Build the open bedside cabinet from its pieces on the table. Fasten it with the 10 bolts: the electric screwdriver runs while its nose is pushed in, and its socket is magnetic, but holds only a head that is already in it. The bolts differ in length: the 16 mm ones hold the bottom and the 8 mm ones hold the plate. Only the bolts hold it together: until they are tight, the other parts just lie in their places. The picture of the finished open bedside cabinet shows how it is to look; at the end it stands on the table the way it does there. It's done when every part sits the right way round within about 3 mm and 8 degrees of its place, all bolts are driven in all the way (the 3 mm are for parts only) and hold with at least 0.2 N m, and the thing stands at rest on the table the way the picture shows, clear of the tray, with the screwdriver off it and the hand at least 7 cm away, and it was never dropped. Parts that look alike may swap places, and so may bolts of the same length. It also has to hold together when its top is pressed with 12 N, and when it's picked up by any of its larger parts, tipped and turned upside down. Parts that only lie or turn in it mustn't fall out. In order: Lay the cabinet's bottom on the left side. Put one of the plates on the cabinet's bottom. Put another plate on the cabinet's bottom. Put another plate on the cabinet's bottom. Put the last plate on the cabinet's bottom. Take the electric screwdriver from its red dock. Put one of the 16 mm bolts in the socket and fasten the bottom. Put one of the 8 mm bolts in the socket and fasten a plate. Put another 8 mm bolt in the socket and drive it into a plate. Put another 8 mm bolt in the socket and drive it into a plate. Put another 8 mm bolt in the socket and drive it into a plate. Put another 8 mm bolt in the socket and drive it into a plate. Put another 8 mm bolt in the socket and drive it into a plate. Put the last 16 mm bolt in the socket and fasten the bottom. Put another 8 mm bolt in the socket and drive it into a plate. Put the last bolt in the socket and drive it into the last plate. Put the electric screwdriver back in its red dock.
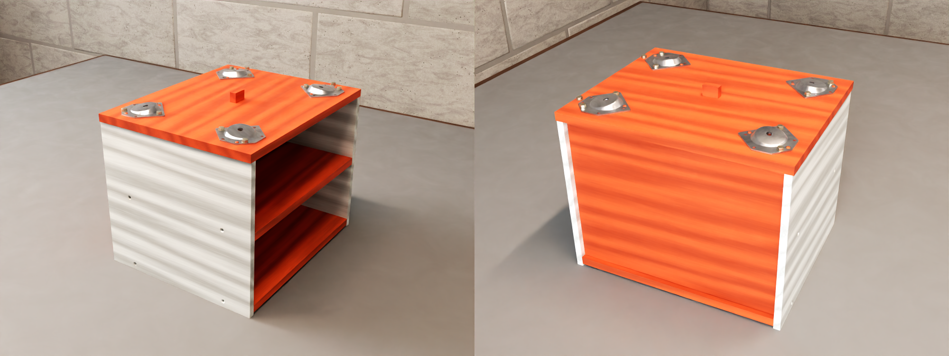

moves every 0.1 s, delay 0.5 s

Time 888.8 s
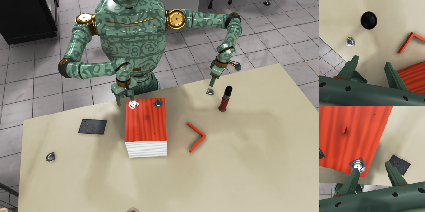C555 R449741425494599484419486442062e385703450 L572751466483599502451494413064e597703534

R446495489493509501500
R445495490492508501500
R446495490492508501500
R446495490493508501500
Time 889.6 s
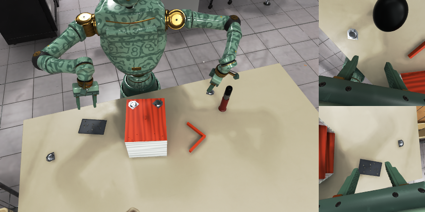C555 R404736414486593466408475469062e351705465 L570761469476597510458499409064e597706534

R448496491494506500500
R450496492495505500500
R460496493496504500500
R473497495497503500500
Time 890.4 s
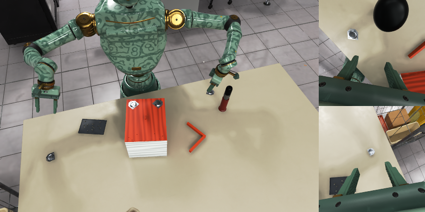C555 R360733405479586453404472492062e332709486 L570761469476597510458499409064e597706534

R500500500
B500500501
B500497510
B500491526
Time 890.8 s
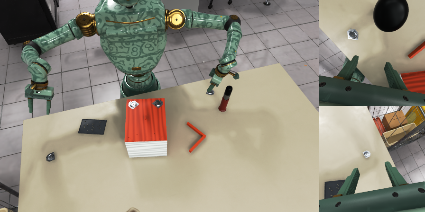C555 R357732405479585451404472493062e331709488 L570761469476597510458499409064e597706534

B500485542
B500483552
B500483553
B500486542
B500491525
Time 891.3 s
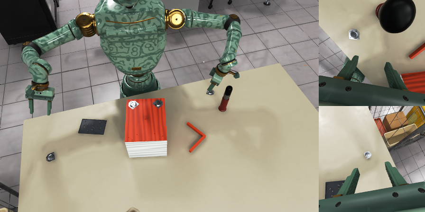C555 R361732401480585451405472490062e332709483 L572762473476597509461499408064e596706539

hold
hold
hold
hold
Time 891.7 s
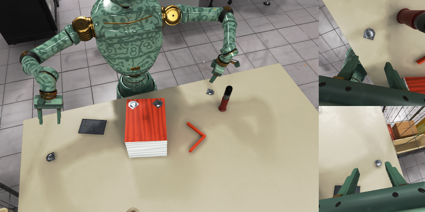C555 R377733388488585448407472476062e337709465 L575761490475597505475499403064e589706558

hold
hold
hold
hold
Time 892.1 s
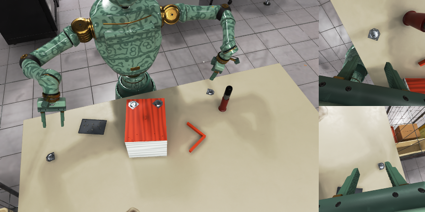C555 R378733387488585448408472475062e337709463 L575761492475597505476499403064e588706560

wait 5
L500504500
L501512501
L501521501
L502529500
L501529500
L500523500
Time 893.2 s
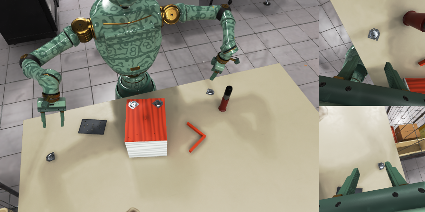C555 R378733387488585448407472475062e337709463 L575762491475597505476499403064e588706560

L499514500
hold
hold
hold
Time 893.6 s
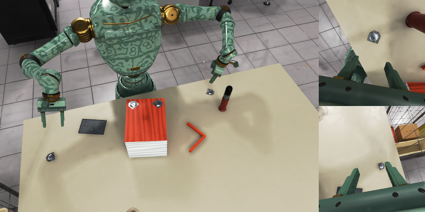C555 R378733387488585448407472475062e337709463 L576772492474597505476499403064e588709559

hold
hold
hold
hold
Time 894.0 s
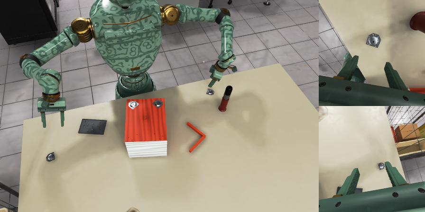C555 R378733387488585448407472475062e337709463 L575777491475597505476499403064e588711559

hold
L500500501
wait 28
L501506500499501498500
L502515500498502494500
L504525501497504490500
L506533502495506485500
L505535501495505486500
L502532499497504491500
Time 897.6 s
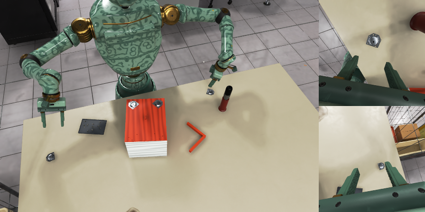C555 R378733387488585448407472475062e337709463 L576777492475597505476499403064e588711559

L501526499498502495500
L501520500
L500513501
L499509501
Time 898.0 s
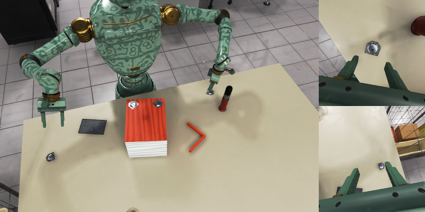C555 R378733387488585448407472475062e337709463 L577789492492600501469498405064e587715559

L500506501
L500505501
L500505501
hold
